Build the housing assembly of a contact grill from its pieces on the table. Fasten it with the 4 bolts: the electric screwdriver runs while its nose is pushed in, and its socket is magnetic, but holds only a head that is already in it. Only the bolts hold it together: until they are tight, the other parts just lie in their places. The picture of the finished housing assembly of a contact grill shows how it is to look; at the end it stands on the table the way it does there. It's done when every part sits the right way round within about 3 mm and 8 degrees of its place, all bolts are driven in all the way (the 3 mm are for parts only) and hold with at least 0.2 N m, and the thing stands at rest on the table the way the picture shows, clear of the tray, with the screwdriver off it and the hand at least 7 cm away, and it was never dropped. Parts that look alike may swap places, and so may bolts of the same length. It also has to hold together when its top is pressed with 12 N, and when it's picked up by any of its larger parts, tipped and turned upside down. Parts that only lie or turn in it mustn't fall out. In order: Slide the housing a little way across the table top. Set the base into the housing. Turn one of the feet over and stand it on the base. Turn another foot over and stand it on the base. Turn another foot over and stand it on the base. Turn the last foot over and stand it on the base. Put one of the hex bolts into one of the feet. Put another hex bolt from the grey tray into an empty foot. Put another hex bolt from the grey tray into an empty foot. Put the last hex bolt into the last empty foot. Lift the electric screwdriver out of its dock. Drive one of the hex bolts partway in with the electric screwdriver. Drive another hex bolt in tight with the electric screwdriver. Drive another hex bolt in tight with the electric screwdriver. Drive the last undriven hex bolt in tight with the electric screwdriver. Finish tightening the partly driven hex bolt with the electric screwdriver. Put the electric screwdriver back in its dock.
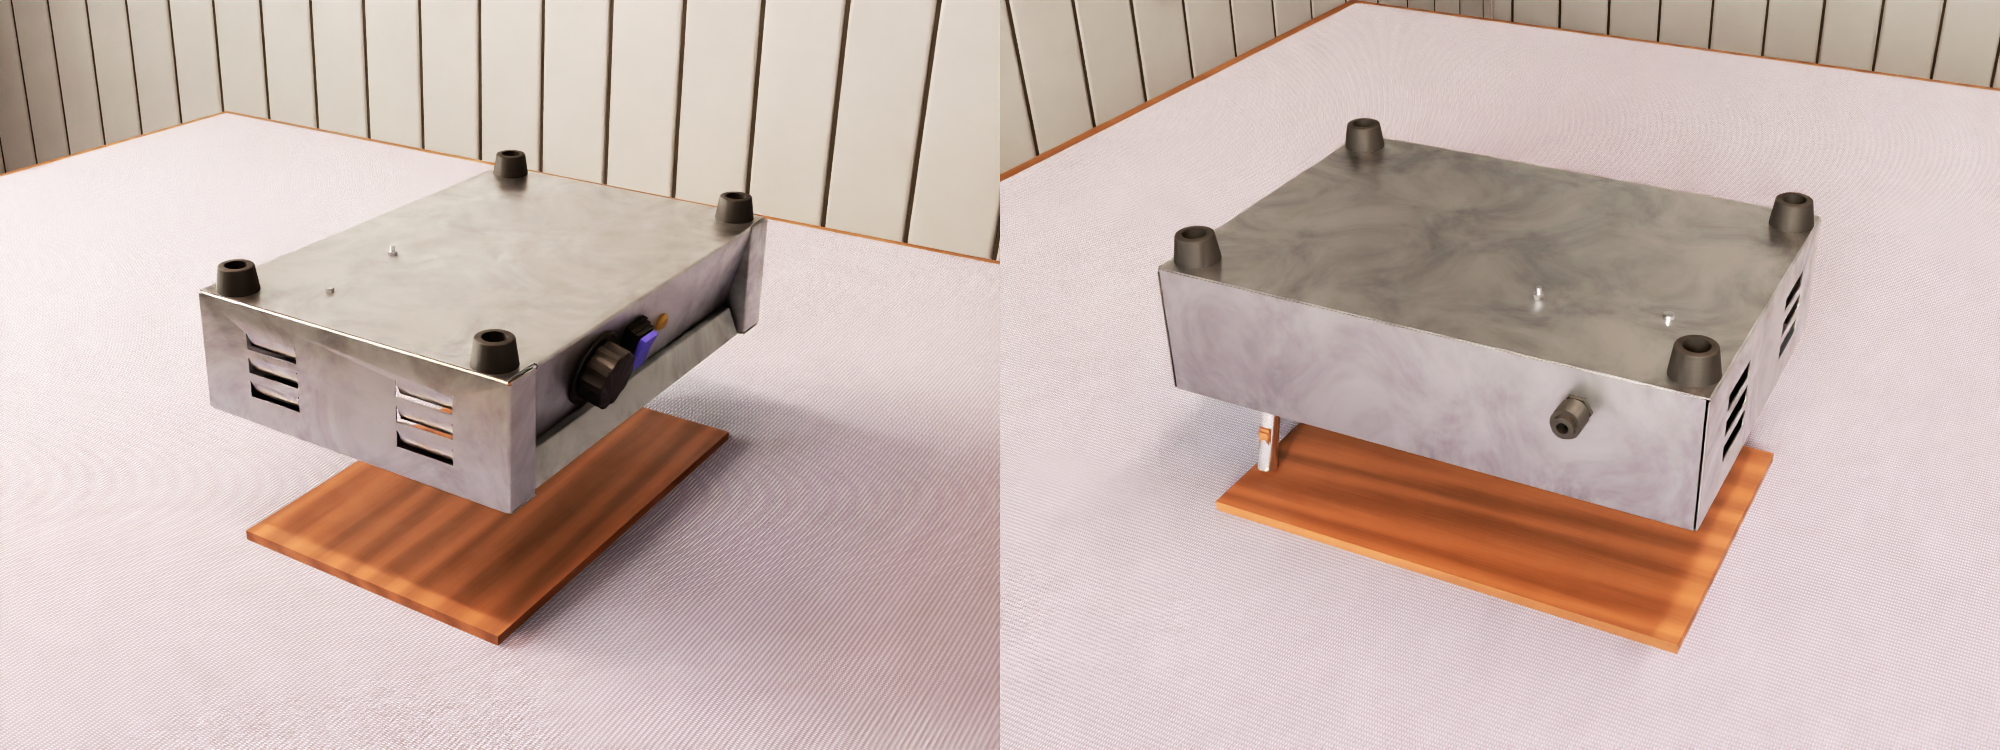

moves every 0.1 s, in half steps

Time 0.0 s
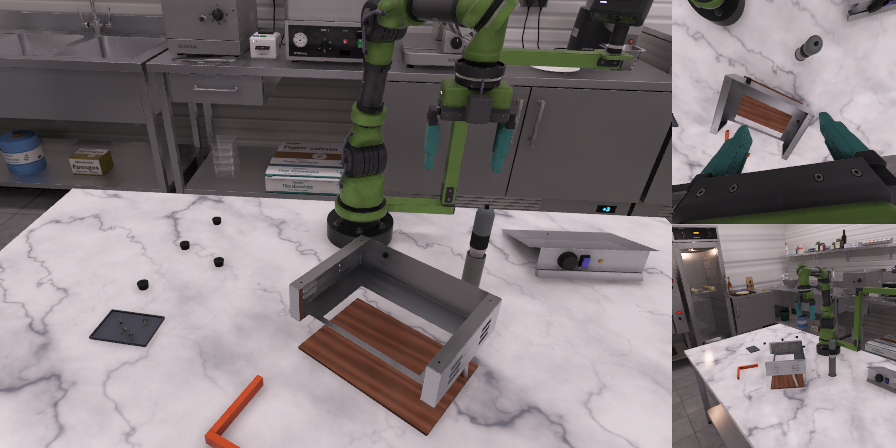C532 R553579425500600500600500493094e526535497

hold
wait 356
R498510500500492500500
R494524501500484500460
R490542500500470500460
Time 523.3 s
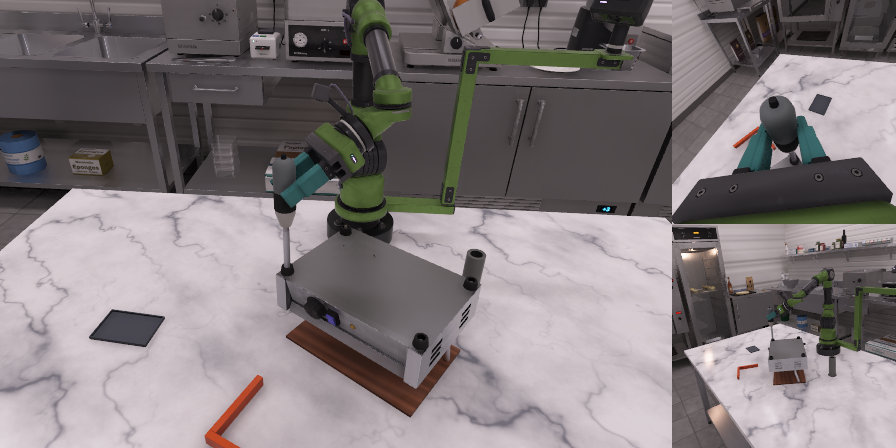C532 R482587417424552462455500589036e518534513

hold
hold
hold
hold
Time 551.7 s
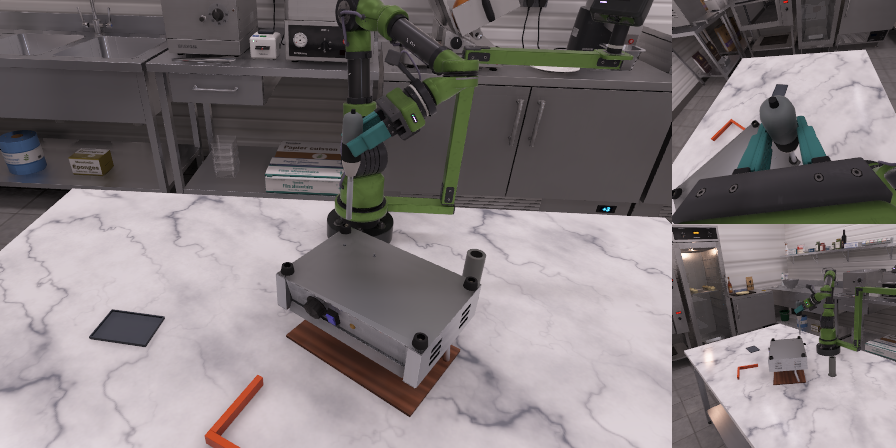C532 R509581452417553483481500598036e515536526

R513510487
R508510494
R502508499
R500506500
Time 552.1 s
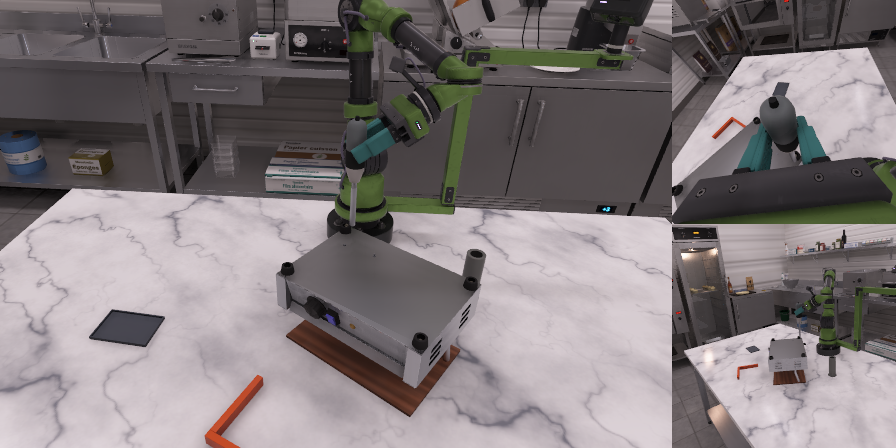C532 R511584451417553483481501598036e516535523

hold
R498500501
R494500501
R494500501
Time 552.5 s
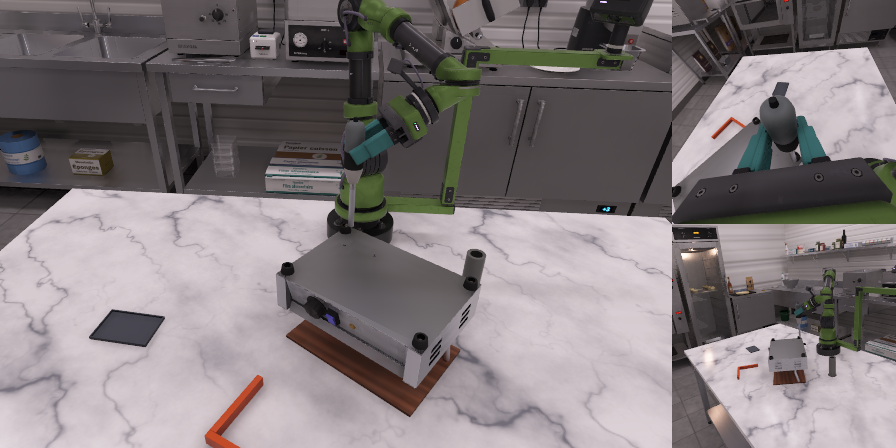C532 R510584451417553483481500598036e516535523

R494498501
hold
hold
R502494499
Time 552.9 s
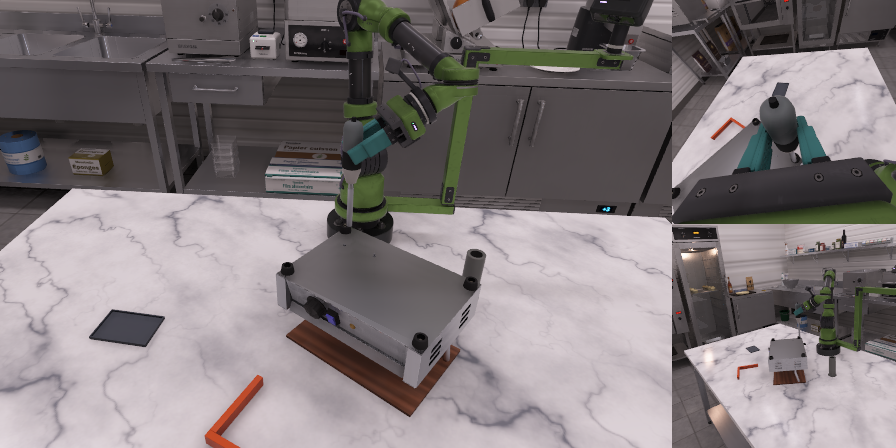C532 R509584451417553483481500598036e515535524

R502490500
R496488507
R491486512e486504515
R491490514
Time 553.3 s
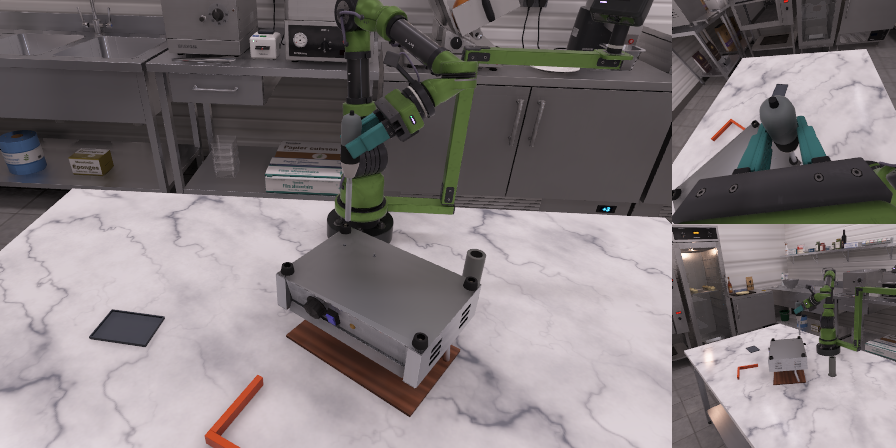C532 R508581453417553483481500598036e514536525

R493494513
R496496507
hold
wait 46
R500500498
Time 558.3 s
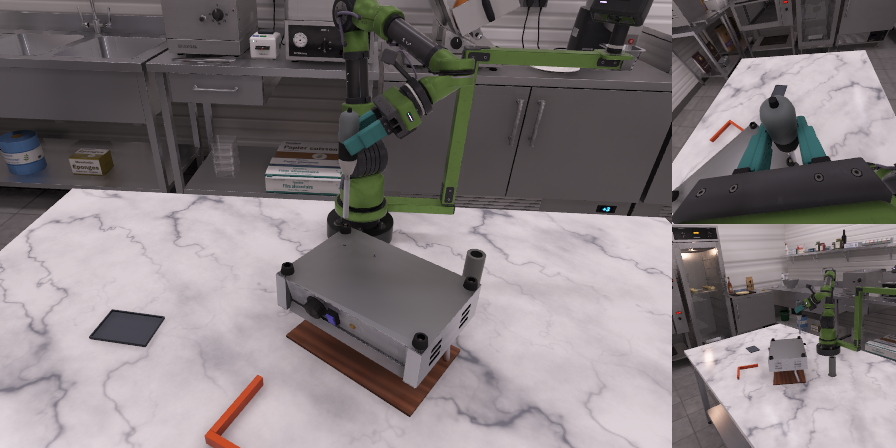C532 R507581454417553483481500598036e513536527

R499502494
R498504489
R499506487
R500506490
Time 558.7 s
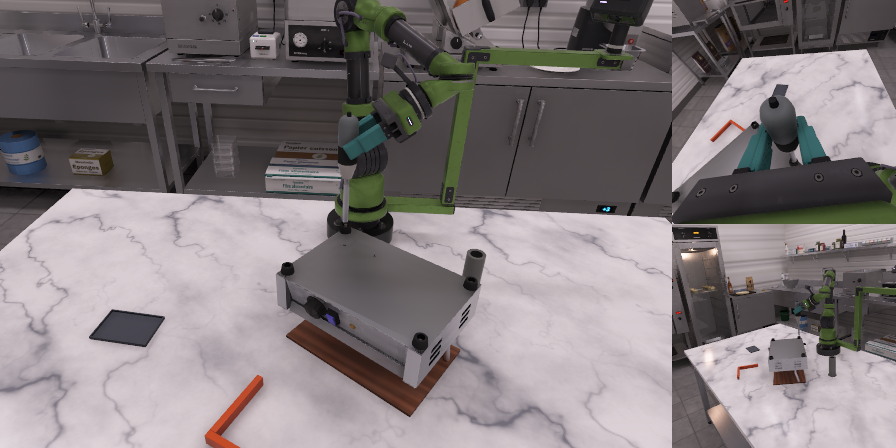C532 R507582452417553483481500598036e514536525

R501504494
R500502498
R498504500
R500504500
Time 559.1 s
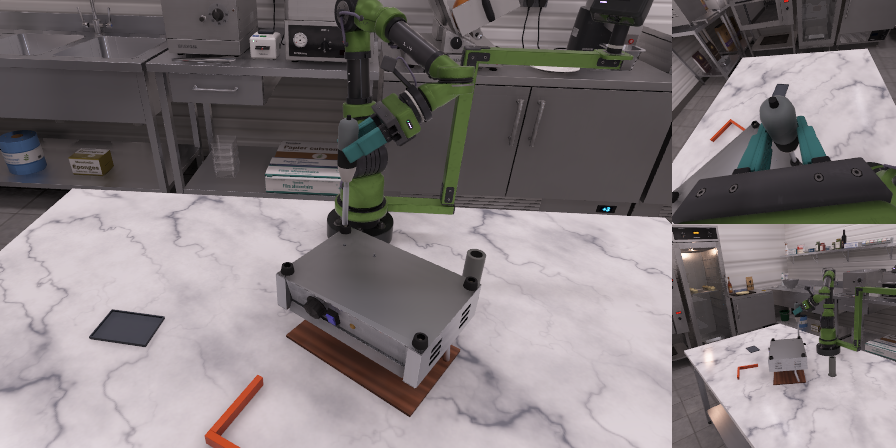C532 R507583451417553483481500598036e514536525

R502504500
R501506502
R501510502
R501510502
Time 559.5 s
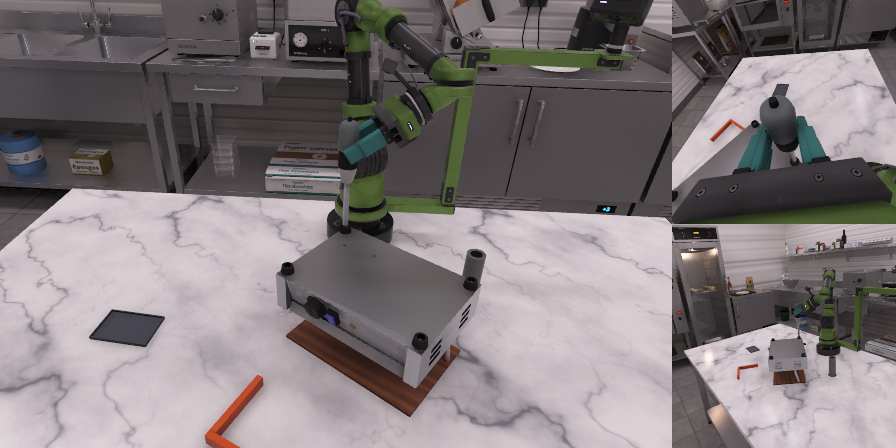C532 R507584451416552483480500598036e514536524

hold
hold
R497506503
hold
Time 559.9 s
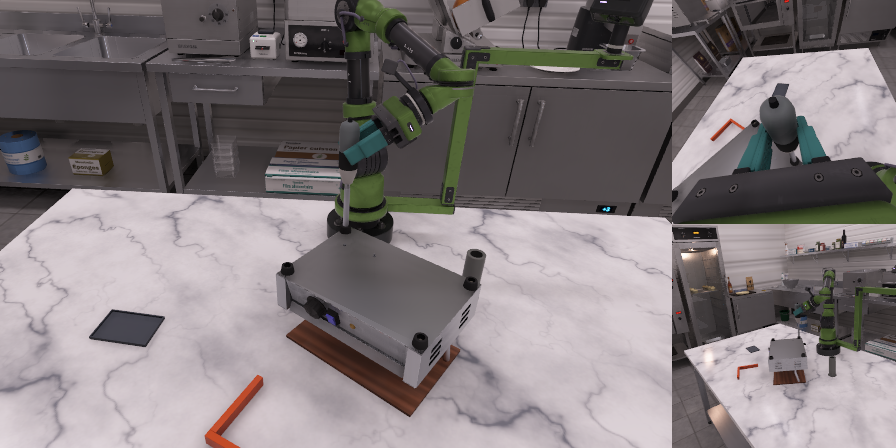C532 R508585451417552483480501598036e514536524

hold
hold
hold
hold
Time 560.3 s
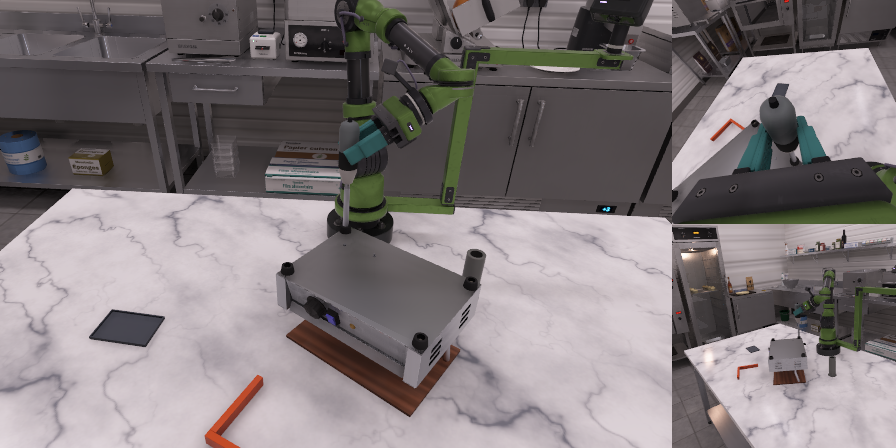C532 R508585451416552483480501598036e514536524

hold
R498504500
R500502500
hold
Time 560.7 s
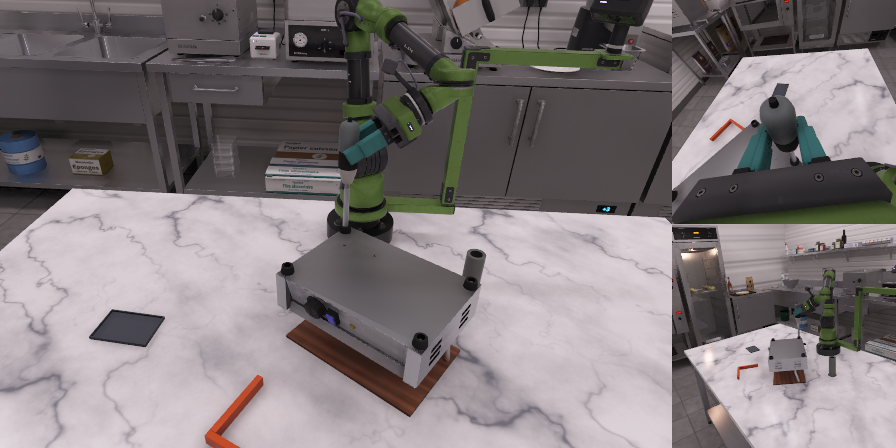C532 R508584451416552483480500598036e514536524

R500500502
hold
hold
hold
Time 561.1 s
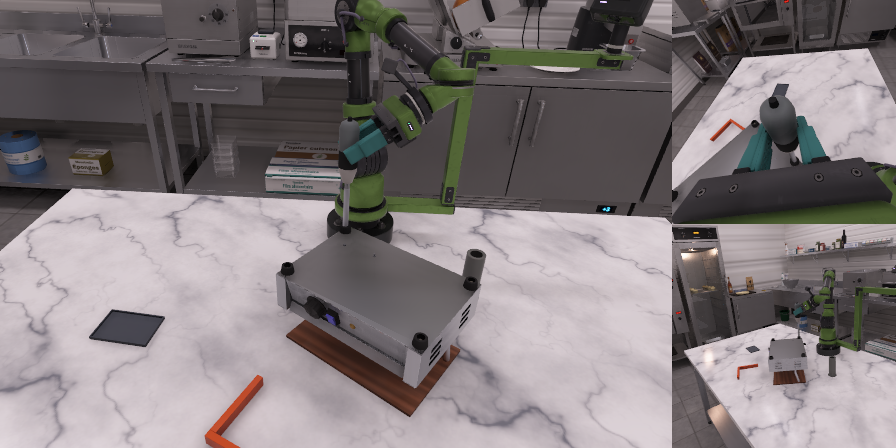C532 R507584451416552483480501598036e514536524

hold
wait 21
R498500500
R498496500
R500496500
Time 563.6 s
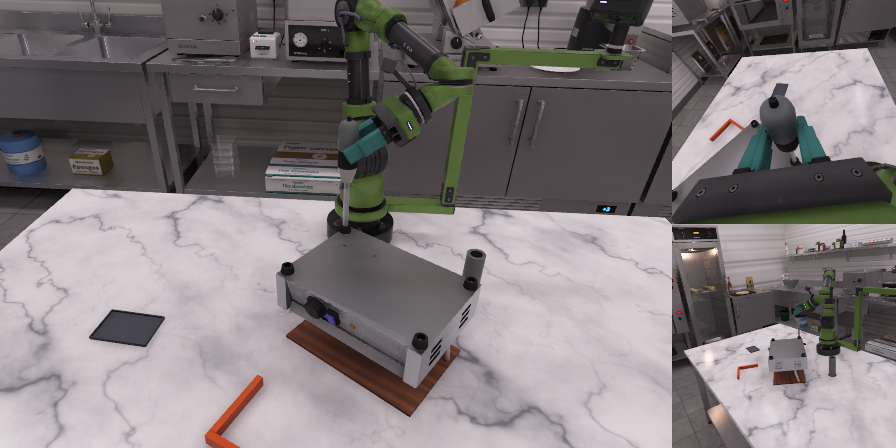C532 R507584451417553483481500598036e514536525

R502496499
R504496499
R504498499
hold
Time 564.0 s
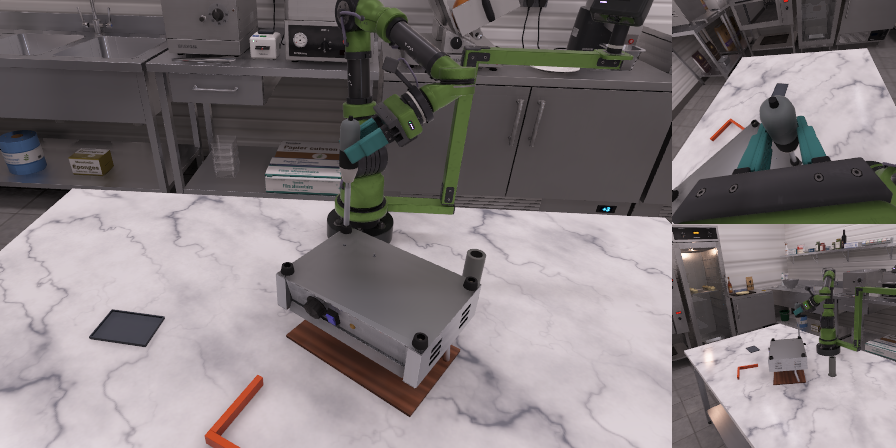C532 R508584451417553483481500598036e514536524

R502500499
R500502498
R500504498
R500506500
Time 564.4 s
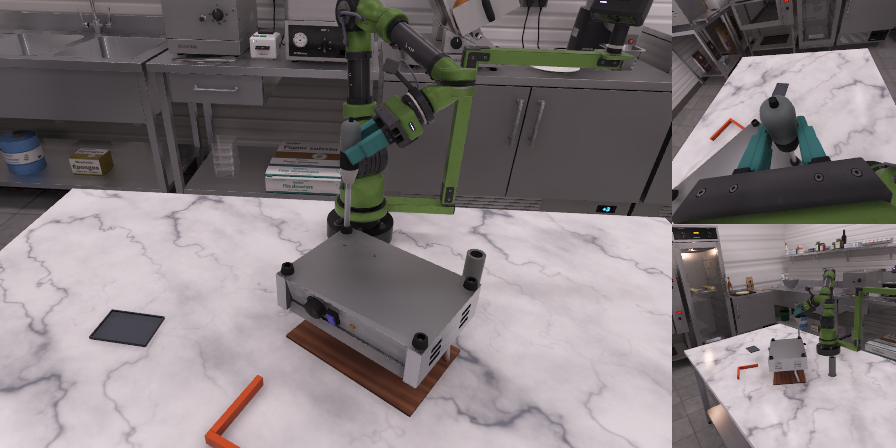C532 R508584451416552483480500598036e515536524

hold
R500508502
R500510502
R500510502
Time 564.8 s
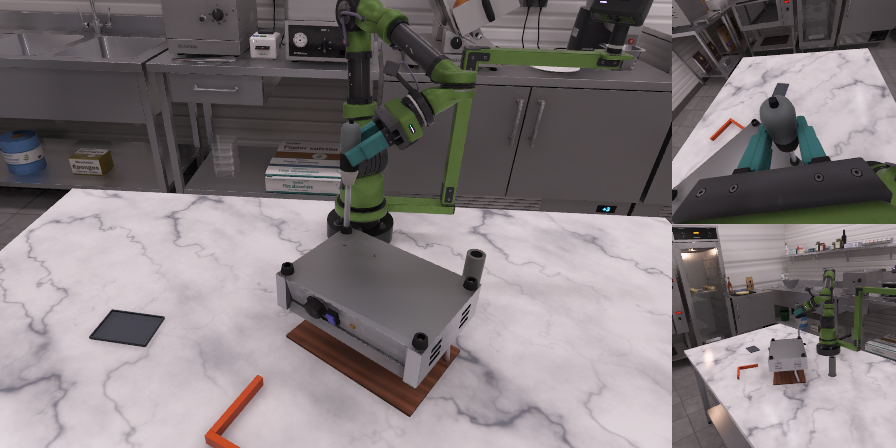C532 R508585451416552483480500598036e515536524

R500510502
hold
R502508500
hold
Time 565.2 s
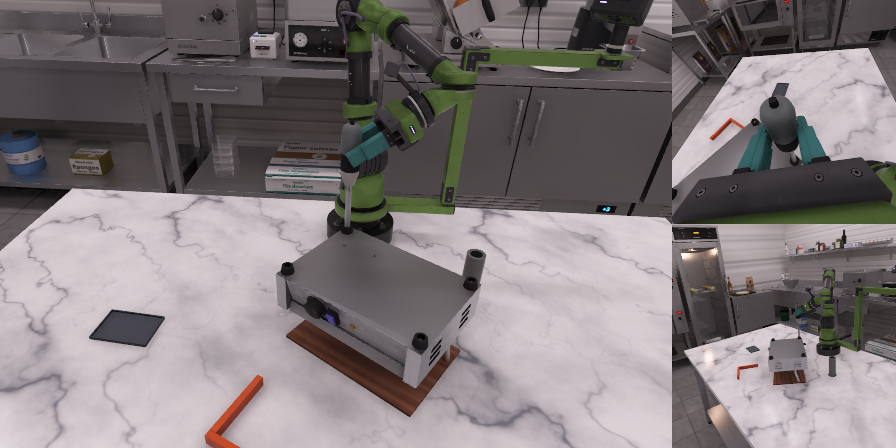C532 R508586451416552483480500598036e515535523

R500508502
hold
R499506504
R497506503
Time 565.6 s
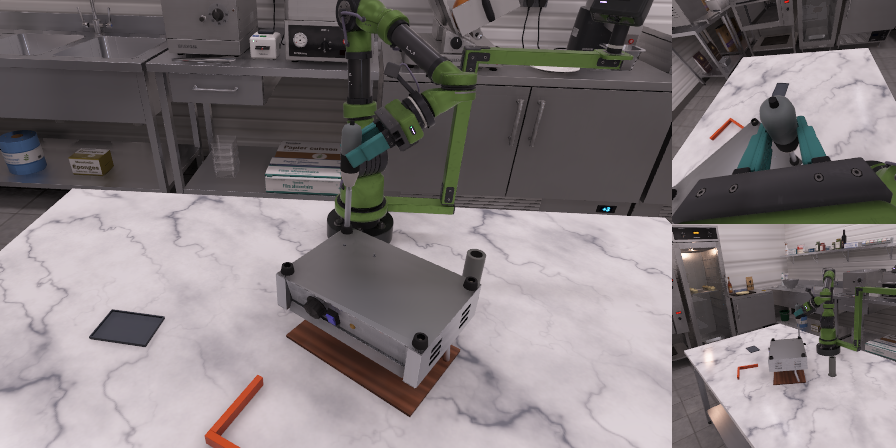C532 R508586451416552483480501598036e515536523

hold
hold
hold
hold
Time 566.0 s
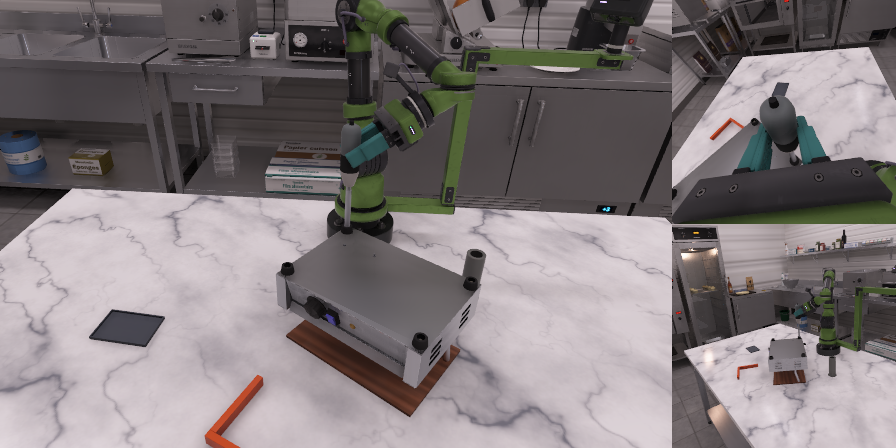C532 R508586451416552483480501598036e515536524

R500508500
hold
R501506502
hold
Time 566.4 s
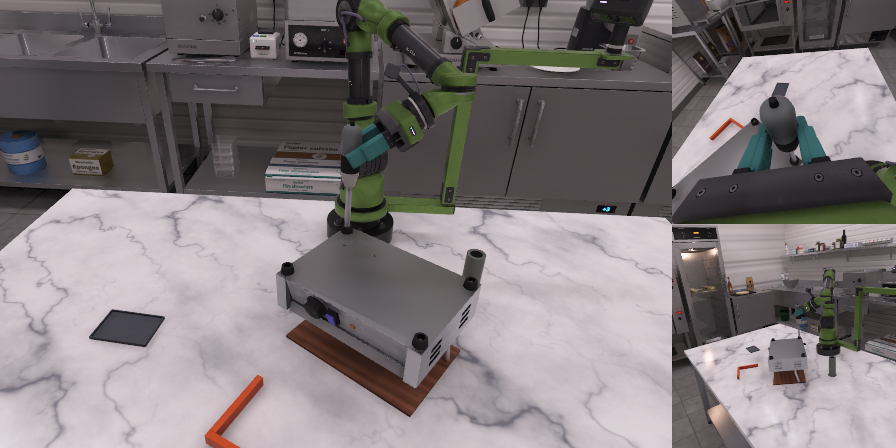C532 R509586451416552483480501598036e515535523

hold
R499504504
hold
R500506502
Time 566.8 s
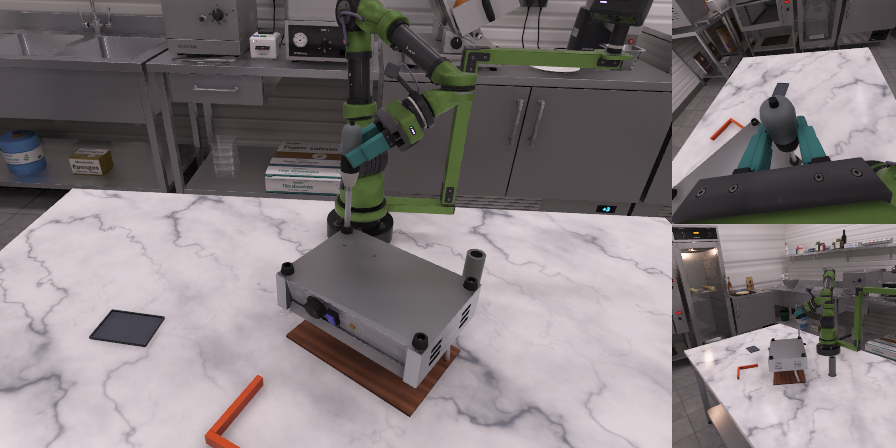C532 R509586451416552483480501598036e515536524

hold
hold
hold
hold
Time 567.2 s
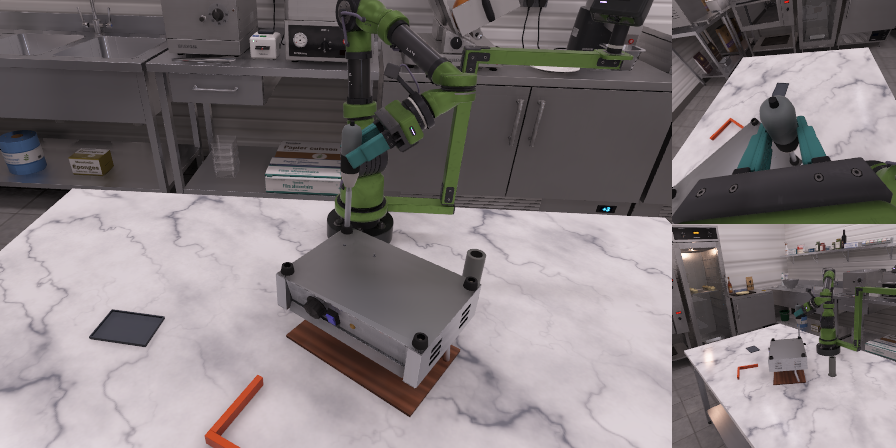C532 R509586451416552483480501598036e515536523

hold
hold
hold
hold
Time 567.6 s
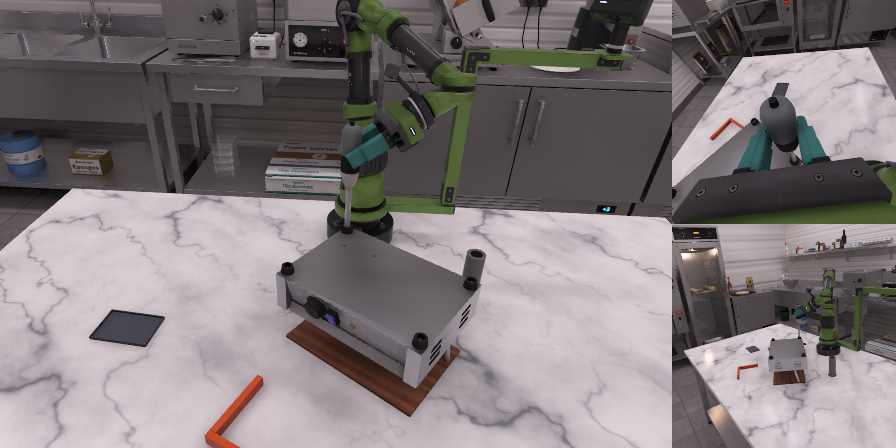C532 R509586451416552483480501598036e515536523

hold
hold
hold
hold
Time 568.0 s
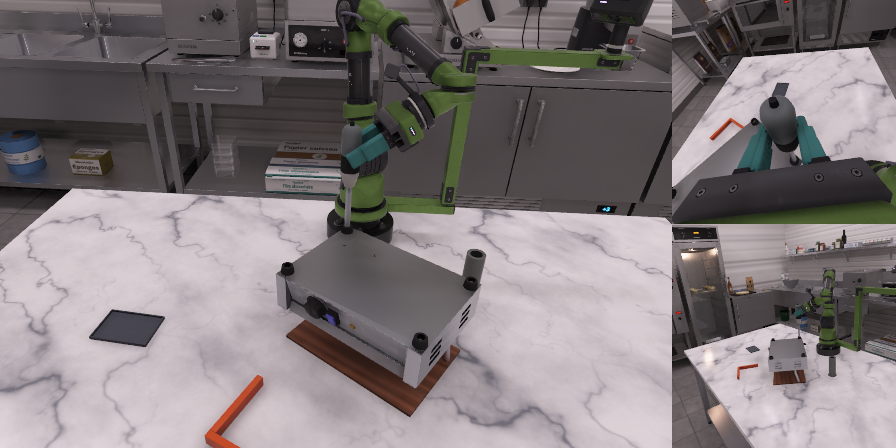C532 R509586451416552483480501598036e515536523

hold
hold
hold
hold
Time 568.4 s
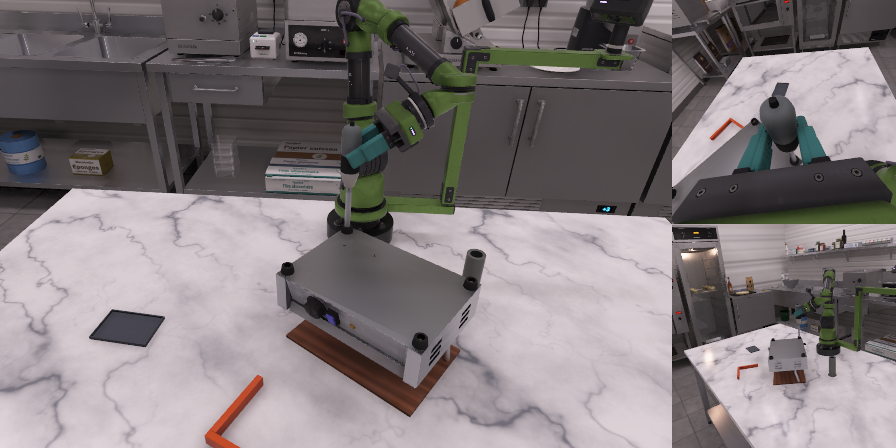C532 R509586451416552483480501598036e515536523

hold
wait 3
R500506502
R500508502
R500510502
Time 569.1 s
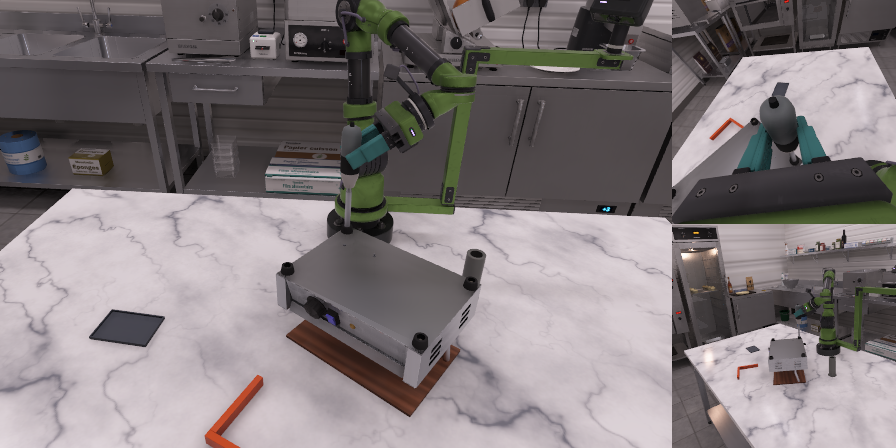C532 R508587451416552483480501598036e515536523

hold
R498508501
hold
hold
